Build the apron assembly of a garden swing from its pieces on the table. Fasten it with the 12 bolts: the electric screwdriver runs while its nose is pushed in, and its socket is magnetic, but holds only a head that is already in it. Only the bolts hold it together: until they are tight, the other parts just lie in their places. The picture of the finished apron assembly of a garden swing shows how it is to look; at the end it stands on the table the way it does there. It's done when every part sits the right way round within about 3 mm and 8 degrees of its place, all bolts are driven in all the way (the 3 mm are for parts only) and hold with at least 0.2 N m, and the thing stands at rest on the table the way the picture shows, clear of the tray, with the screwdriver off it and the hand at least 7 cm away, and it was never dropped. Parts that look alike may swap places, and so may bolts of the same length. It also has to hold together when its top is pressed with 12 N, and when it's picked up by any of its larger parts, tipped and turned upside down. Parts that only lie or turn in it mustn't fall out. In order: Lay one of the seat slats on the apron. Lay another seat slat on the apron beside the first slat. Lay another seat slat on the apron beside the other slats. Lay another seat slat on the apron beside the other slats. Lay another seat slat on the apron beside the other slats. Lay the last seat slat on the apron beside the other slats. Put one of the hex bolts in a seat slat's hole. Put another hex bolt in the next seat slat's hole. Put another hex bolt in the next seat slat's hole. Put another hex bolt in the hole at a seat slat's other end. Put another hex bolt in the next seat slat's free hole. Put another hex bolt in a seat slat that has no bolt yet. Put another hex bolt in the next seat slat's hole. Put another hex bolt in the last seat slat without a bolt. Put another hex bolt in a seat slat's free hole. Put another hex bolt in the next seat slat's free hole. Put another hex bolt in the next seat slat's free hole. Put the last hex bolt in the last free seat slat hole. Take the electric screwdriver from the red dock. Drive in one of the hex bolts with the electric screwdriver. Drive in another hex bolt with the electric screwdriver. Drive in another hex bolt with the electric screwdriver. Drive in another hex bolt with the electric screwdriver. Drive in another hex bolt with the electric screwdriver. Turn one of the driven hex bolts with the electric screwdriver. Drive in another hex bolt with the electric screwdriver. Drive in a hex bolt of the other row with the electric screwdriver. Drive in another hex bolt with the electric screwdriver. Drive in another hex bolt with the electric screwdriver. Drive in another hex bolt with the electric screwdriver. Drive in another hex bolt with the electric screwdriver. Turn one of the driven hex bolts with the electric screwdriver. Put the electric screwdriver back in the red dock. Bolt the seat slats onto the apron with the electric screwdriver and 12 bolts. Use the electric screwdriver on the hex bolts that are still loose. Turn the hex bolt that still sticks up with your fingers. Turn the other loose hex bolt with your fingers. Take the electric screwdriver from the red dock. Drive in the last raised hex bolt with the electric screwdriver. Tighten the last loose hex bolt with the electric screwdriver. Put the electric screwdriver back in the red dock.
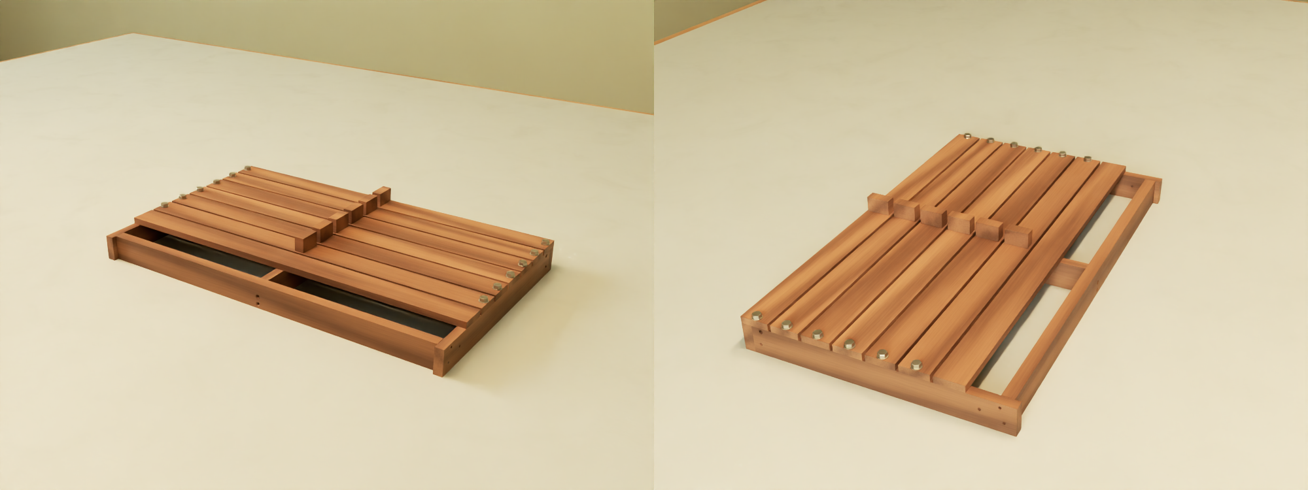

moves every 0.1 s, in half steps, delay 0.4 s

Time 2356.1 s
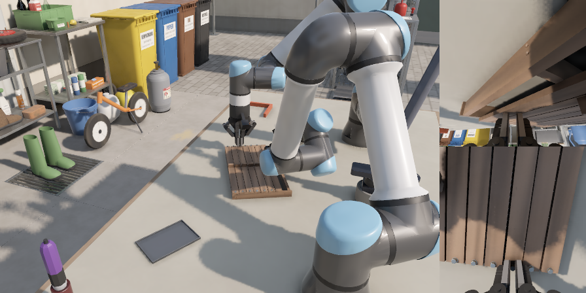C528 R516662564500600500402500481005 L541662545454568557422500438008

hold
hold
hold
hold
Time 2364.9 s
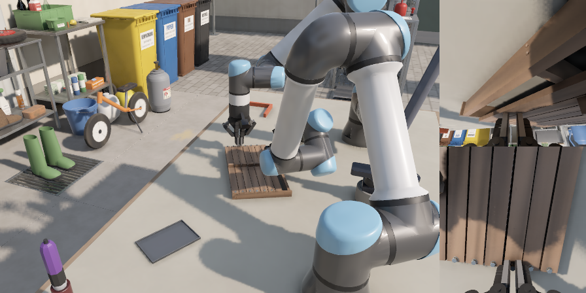C528 R516662564501600500402501481005 L541662545454568557422500438008

hold
hold
hold
hold
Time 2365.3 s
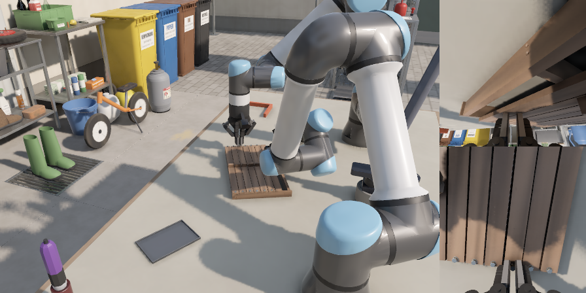C528 R516662564501600500402501481005 L541662545454568557422500438008

hold
hold
hold
hold
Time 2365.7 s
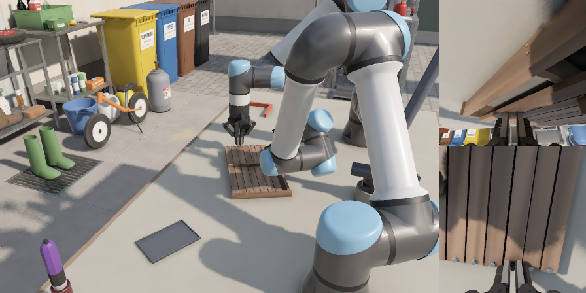C528 R516662564501600500402501481005 L541662545454568557422500438008

hold
hold
hold
hold
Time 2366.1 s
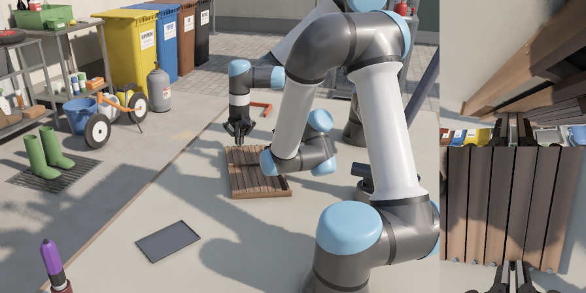C528 R516662564501600500402501481005 L541662545454568557422500438008

hold
hold
hold
hold
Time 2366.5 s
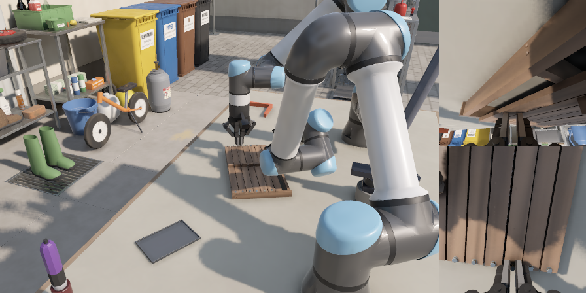C528 R516662564501600500402501481005 L541662545454568557422500438008

hold
hold
hold
hold
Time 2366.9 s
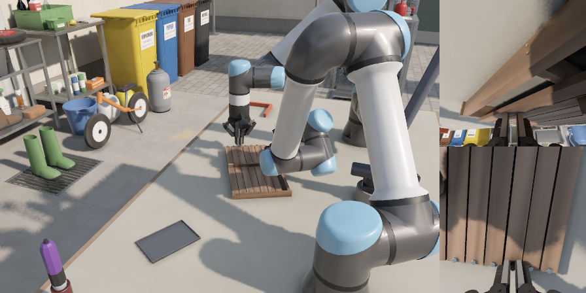C528 R516662564501600500402501481005 L541662545454568557422500438008

hold
hold
hold
hold
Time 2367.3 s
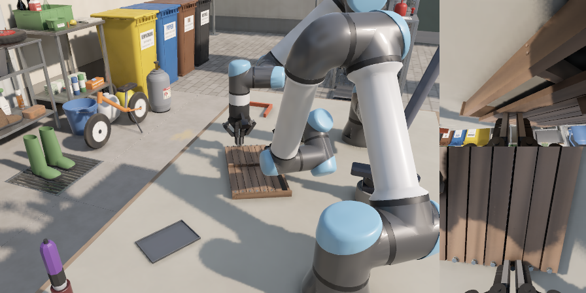C528 R516662564501600500402501481005 L541662545454568557422500438008

hold
hold
hold
hold
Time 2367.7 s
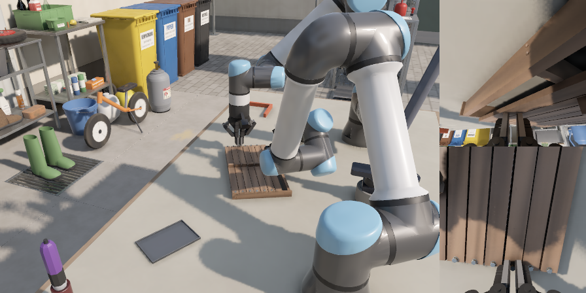C528 R516662564501600500402501481005 L541662545454568557422500438008

hold
hold
hold
hold
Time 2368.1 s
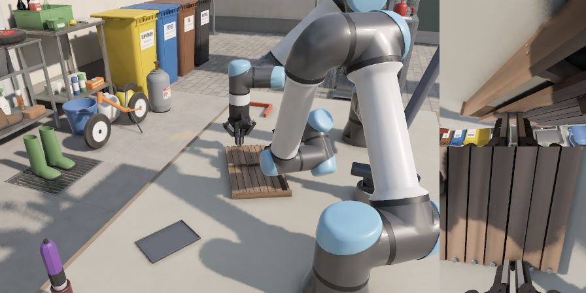C528 R516662564501600500402501481005 L541662545454568557422500438008

hold
hold
hold
hold
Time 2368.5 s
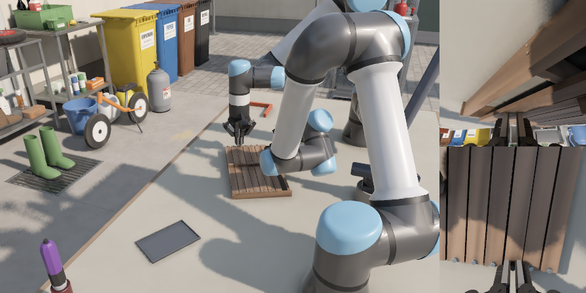C528 R516662564501600500402501481005 L541662545454568557422500438008

hold
hold
hold
hold
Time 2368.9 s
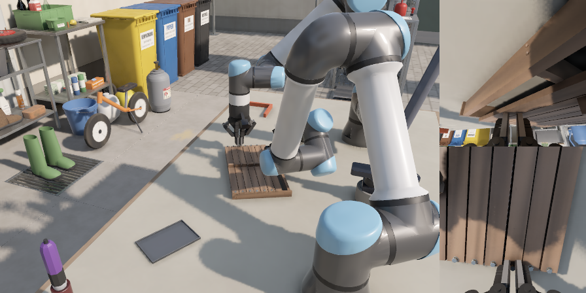C528 R516662564501600500402501481005 L541662545454568557422500438008

hold
hold
hold
hold
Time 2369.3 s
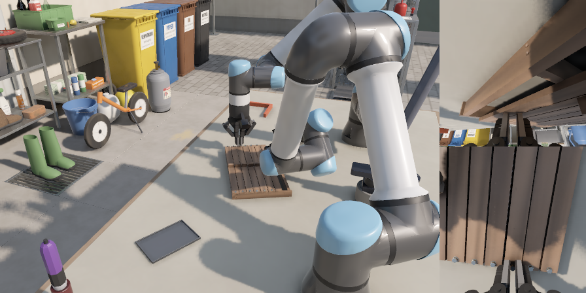C528 R516662564501600500402501481005 L541662545454568557422500438008

hold
hold
hold
hold
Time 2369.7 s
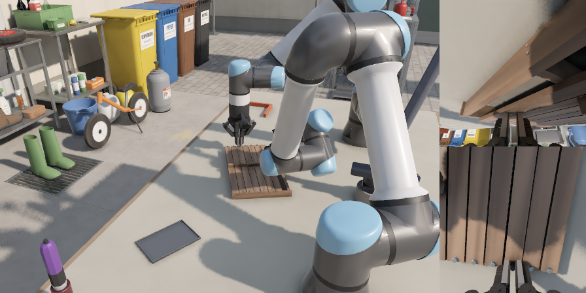C528 R516662564501600500402501481005 L541662545454568557422500438008

hold
hold
R500500504
hold
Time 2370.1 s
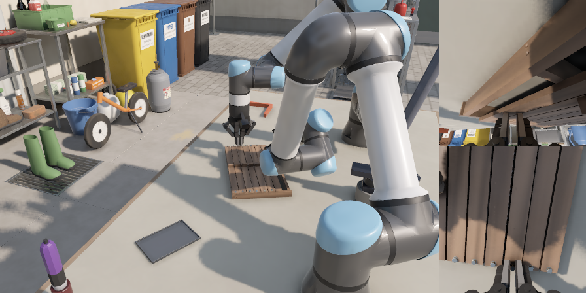C528 R516662564501600500402501481005 L541662545454568557422500438008

hold
hold
hold
hold
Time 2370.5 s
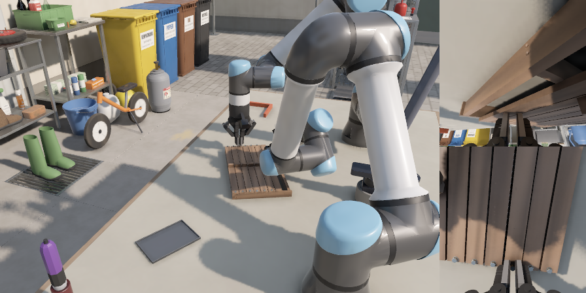C528 R516662564501600499402501481005 L541662545454568557422500438008

hold
hold
hold
hold
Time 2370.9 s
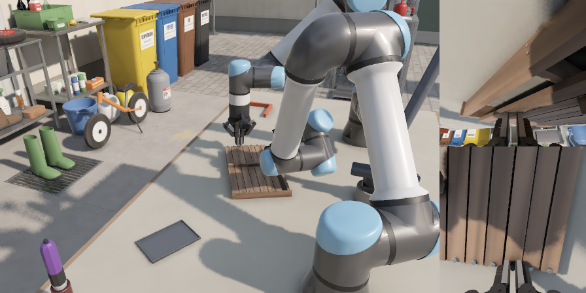C528 R516662564501600499402501481005 L541662545454568557422500438008

hold
hold
hold
hold
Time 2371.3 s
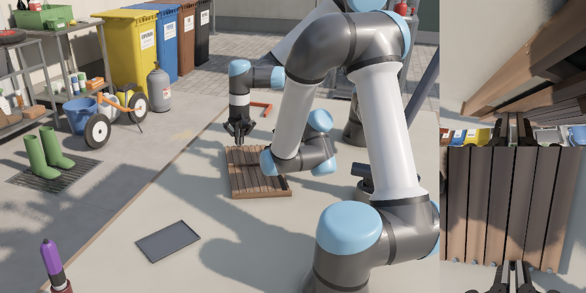C528 R516662564501600499402501481005 L541662545454568557422500438008

hold
hold
hold
hold
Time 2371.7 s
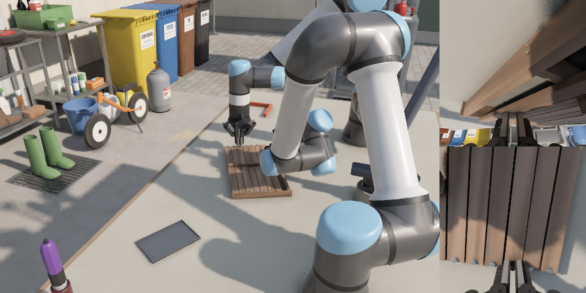C528 R516662564501600499402501481005 L541662545454568557422500438008

hold
hold
hold
hold
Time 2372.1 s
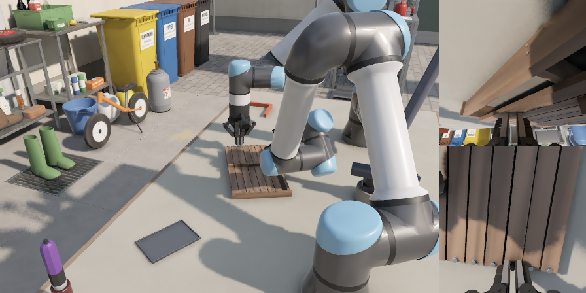C528 R516662564501600499402501481005 L541662545454568557422500438008

hold
hold
hold
hold
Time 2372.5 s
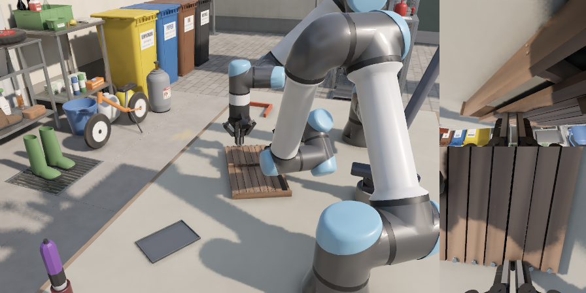C528 R516662564501600499402501481005 L541662545454568557422500438008

hold
hold
hold
hold
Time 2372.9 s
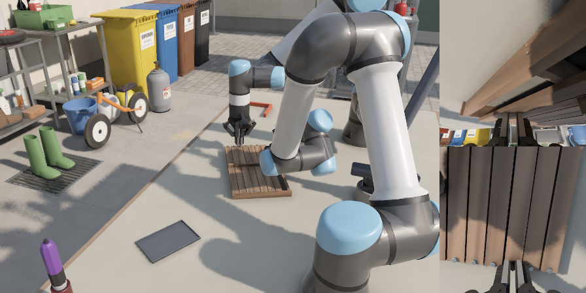C528 R516662564501600499402501481005 L541662545454568557422500438008

hold
hold
hold
hold
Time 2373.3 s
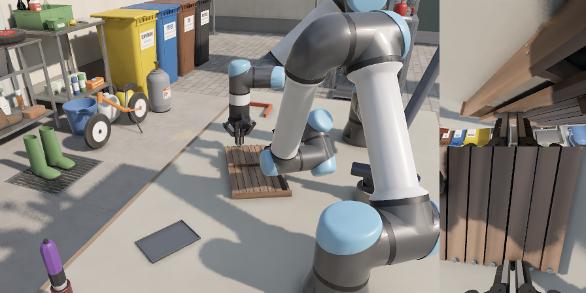C528 R516662564501600499402501481005 L541662545454568557422500438008

hold
hold
hold
hold
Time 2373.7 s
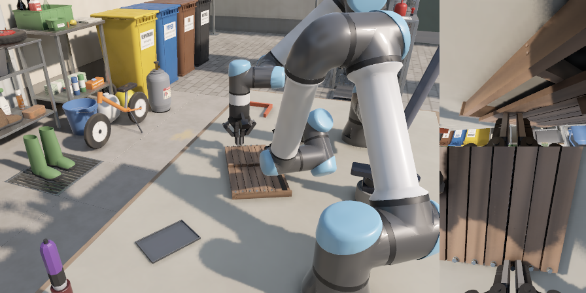C528 R516662564501600499402501481005 L541662545454568557422500438008

hold
hold
hold
hold
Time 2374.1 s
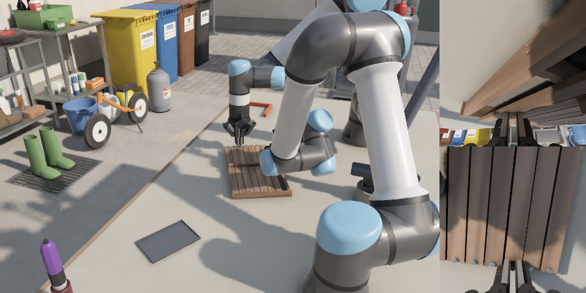C528 R516662564501600499402501481005 L541662545454568557422500438008

hold
hold
hold
hold
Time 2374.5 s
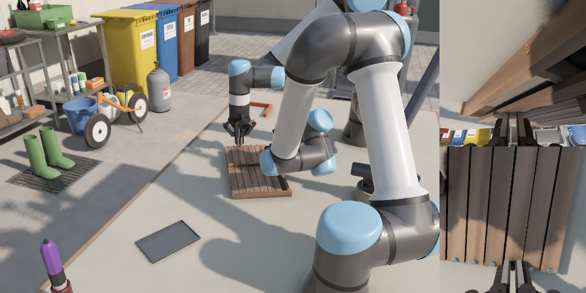C528 R516662564501600499402501481005 L541662545454568557422500438008

hold
hold
hold
hold
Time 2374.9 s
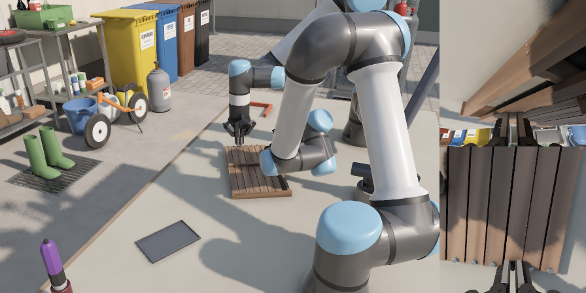C528 R516662564501600499402501481005 L541662545454568557422500438008

hold
hold
hold
hold
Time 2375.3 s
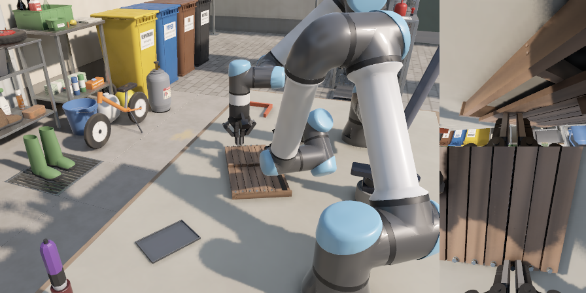C528 R516662564501600499402501481005 L541662545454568557422500438008

hold
hold
hold
hold
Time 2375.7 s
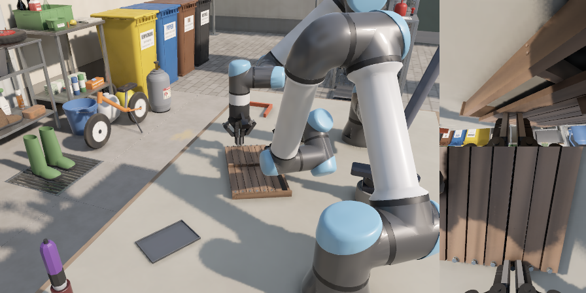C528 R516662564501600499402501481005 L541662545454568557422500438008

hold
hold
hold
hold
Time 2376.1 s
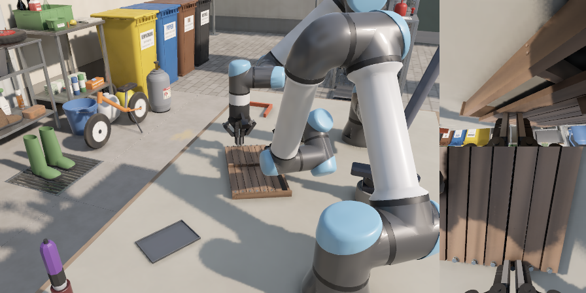C528 R516662564501600499402501481005 L541662545454568557422500438008

hold
hold
hold
hold
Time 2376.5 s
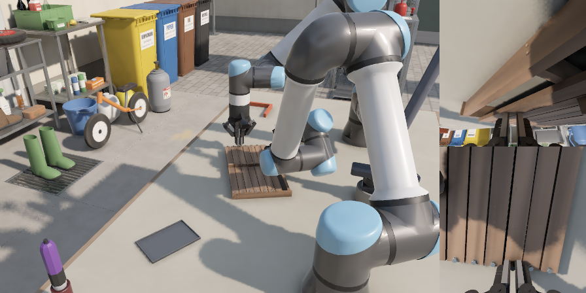C528 R516662564501600499402501481005 L541662545454568557422500438008

hold
hold
hold
hold
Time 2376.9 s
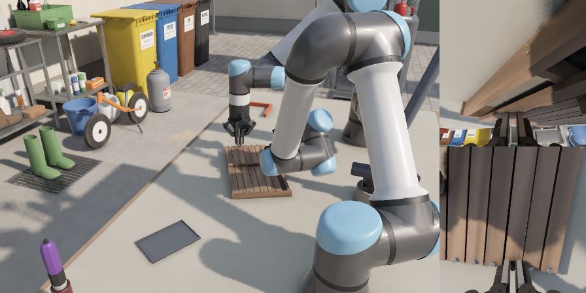C528 R516662564501600499402501481005 L541662545454568557422500438008

hold
hold
hold
hold
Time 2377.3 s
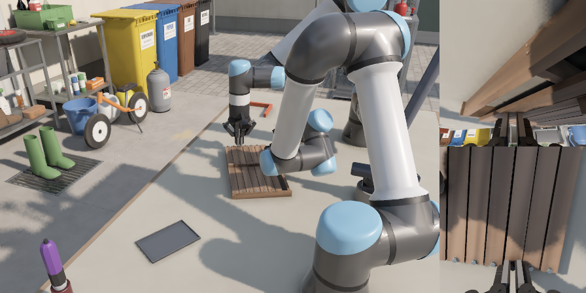C528 R516662564501600499402501481005 L541662545454568557422500438008

hold
hold
hold
hold
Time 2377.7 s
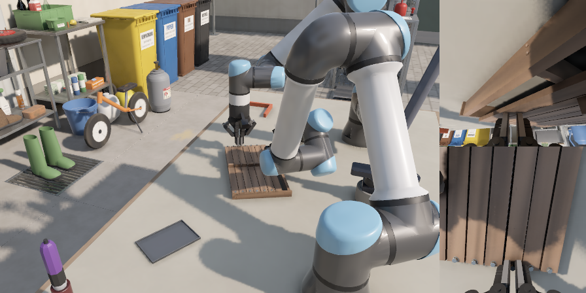C528 R516662564501600499402501481005 L541662545454568557422500438008

hold
hold
hold
hold
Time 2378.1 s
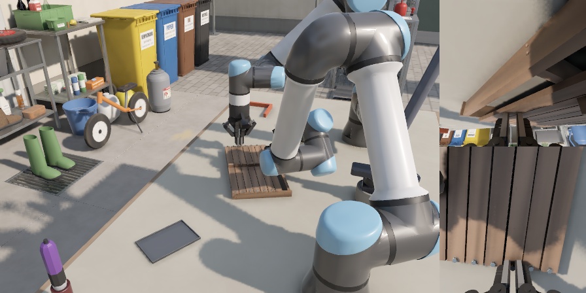C528 R516662564501600499402501481005 L541662545454568557422500438008

hold
hold
hold
hold
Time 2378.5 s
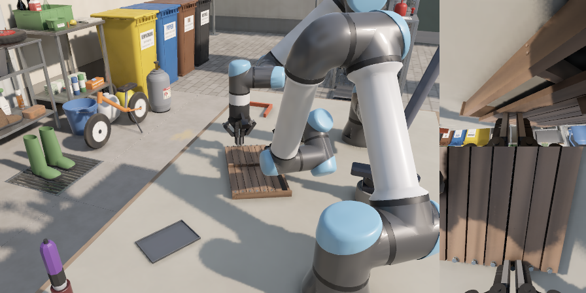C528 R516662564501600499402501481005 L541662545454568557422500438008

hold
hold
hold
hold
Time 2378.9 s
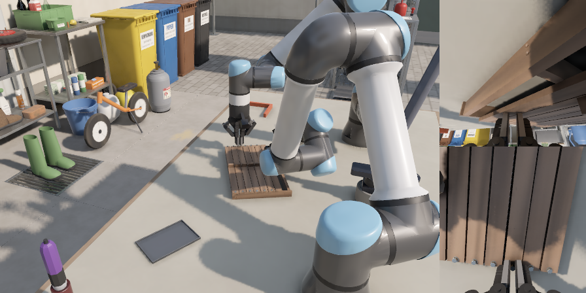C528 R516662564501600499402501481005 L541662545454568557422500438008

hold
hold
hold
hold
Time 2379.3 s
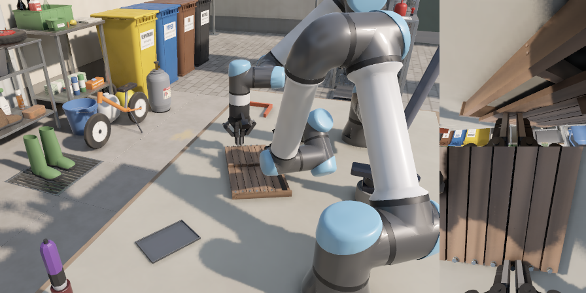C528 R516662564501600499402501481005 L541662545454568557422500438008

hold
hold
R500500504502500499508
hold
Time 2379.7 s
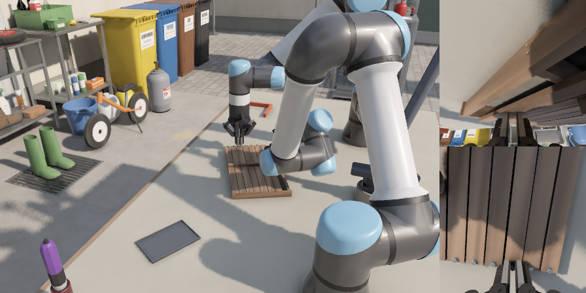C528 R516662564501600499402501481005 L541662545454568557422500438008

hold
R502500504
hold
hold
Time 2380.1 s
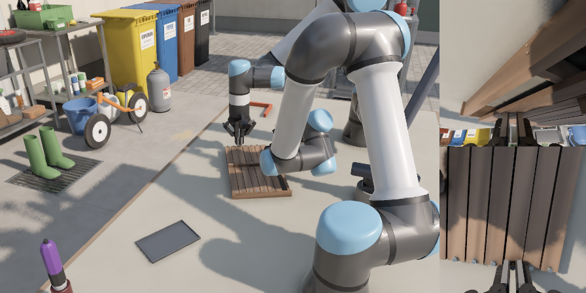C528 R516662564501600500402501481006 L541662545454568557422500438008

hold
hold
hold
hold
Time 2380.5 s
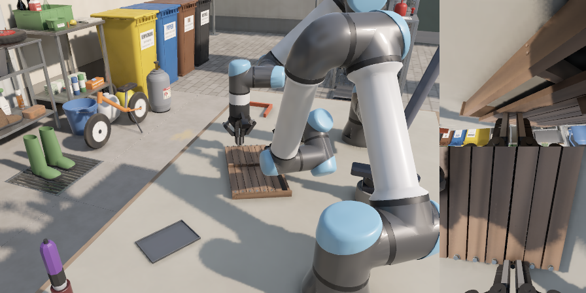C528 R516662565501600500402501481005 L541662545454568557422500438008

hold
hold
hold
hold
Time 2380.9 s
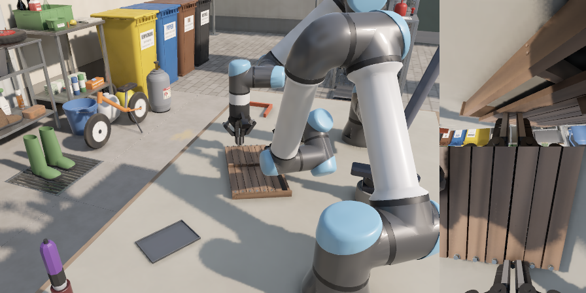C528 R516662565501600500402501481005 L541662545454568557422500438008

hold
hold
hold
hold
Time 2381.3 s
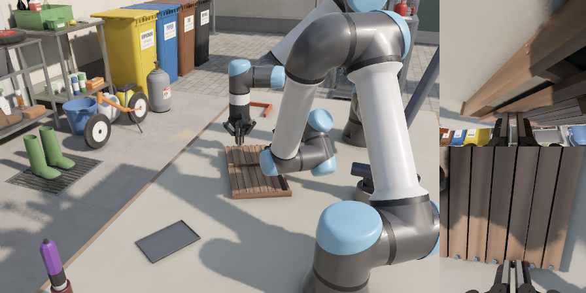C528 R516662565501600500402501481005 L541662545454568557422500438008

hold
hold
hold
hold
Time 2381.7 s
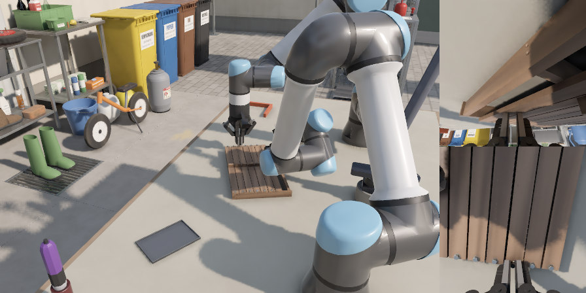C528 R516662565501600500402501481005 L541662545454568557422500438008

hold
hold
hold
hold
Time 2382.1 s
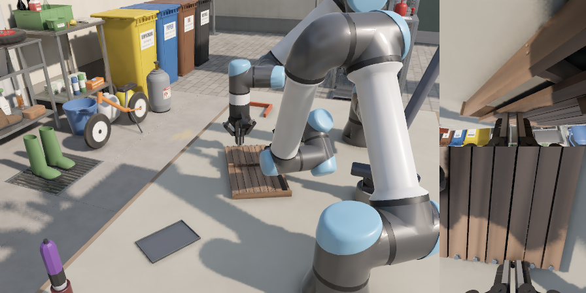C528 R516662565501600500402501481005 L541662545454568557422500438008

hold
hold
hold
hold
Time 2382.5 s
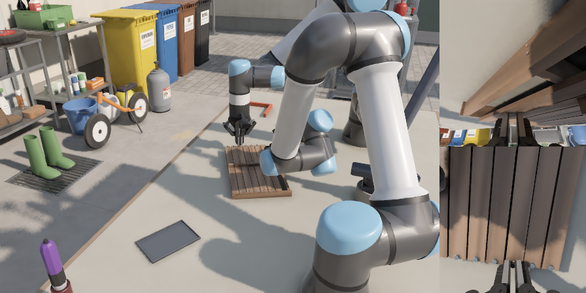C528 R516662565501600500402501481005 L541662545454568557422500438008

hold
hold
hold
hold
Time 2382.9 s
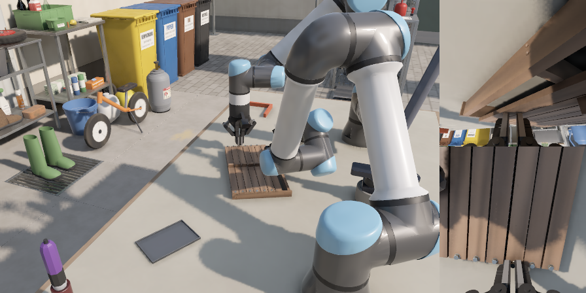C528 R516662565501600500402501481005 L541662545454568557422500438008

hold
hold
hold
hold
